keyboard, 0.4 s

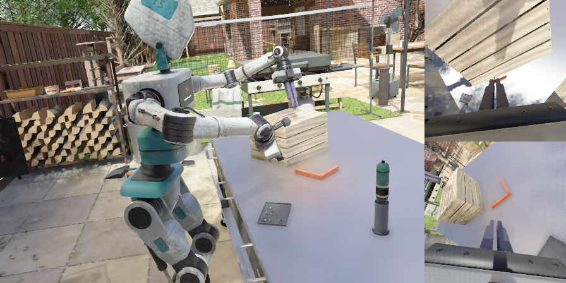R 205 470 1271, 35 66 66, 13 67 -73, 9. L 344 356 1622, 12 90 -42, 96 0 29, 6. Base. Camera 1380, -3 29 96, 99 11 0

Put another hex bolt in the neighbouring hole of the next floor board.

R> a15 f20 s29 k4 e17 j19 L> d28 r3 w89 k1 q16 l1 x6
